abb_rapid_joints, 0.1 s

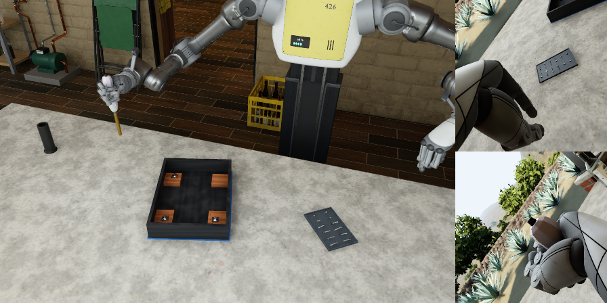R joints -12 49 8 112 20 -10 121, 590 -516 312, 76 65 0, 65 -76 0, 0, tips 23 65 114, 22 43 70, 6 43 70, -10 39 65. L joints -7 74 -1 132 74 -58 -2, 464 391 186, 0 0 -100, -76 65 0, 4, tips 16 -36 134, 17 -65 135, 7 -47 80, -11 -43 71. Torso joints 754. Base. Camera 1455 126 863, -77 -25 -59, -32 95 0
T_ROB_R: MoveAbsJ [-11.9,49.2,7.7,111.8,20.1,-9.7,120.6], vmax, fine, tool0;
T_ROB_R: g_MoveTo 0.0;
T_ROB_R: Set_thumb [22.7,64.9,114.5];
T_ROB_R: Set_index [21.9,43.3,70.2];
T_ROB_R: Set_middle [6.3,42.5,69.7];
T_ROB_R: Set_ring [-10.4,39.0,64.7];
T_ROB_L: MoveAbsJ [-7.1,73.6,-0.8,132.4,74.0,-57.8,-1.9], vmax, fine, tool0;
T_ROB_L: g_MoveTo 3.6;
T_ROB_L: Set_thumb [16.2,-36.4,133.9];
T_ROB_L: Set_index [16.8,-65.0,135.4];
T_ROB_L: Set_middle [7.1,-47.4,80.0];
T_ROB_L: Set_ring [-11.0,-43.4,71.1];
Set_torso [753.6];
Set_base [0.0,0.0,0.0];

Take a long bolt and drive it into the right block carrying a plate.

T_ROB_R: MoveAbsJ [-12.0,49.4,7.6,112.1,20.0,-10.1,120.6], vmax, fine, tool0;
T_ROB_R: Set_thumb [23.8,69.0,112.0];
T_ROB_R: Set_index [23.0,49.2,63.2];
T_ROB_R: Set_middle [6.3,50.5,64.7];
T_ROB_R: Set_ring [-10.6,46.7,57.5];
T_ROB_L: MoveAbsJ [-7.3,73.6,-0.7,132.3,74.1,-57.7,-2.0], vmax, fine, tool0;
T_ROB_L: g_MoveTo 3.5;
T_ROB_L: Set_thumb [16.0,-36.3,133.9];
T_ROB_L: Set_index [16.5,-64.4,135.5];
T_ROB_L: Set_middle [7.1,-47.4,79.7];
T_ROB_L: Set_ring [-11.0,-43.4,71.3];
Set_base [0.0,-0.3,0.0];
